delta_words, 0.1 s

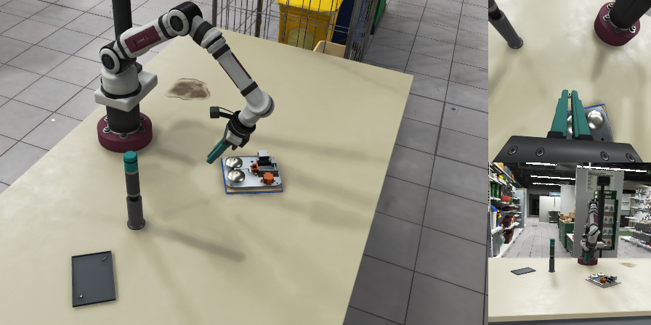R -26 951 1152, -49 86 14, 12 -9 99, 6. Camera 1820, 4 64 77, 100 -7 0

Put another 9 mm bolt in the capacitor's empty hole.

R right 26 up 1 away 26 tipnear 1 ccw 2 tipright 9 close 6
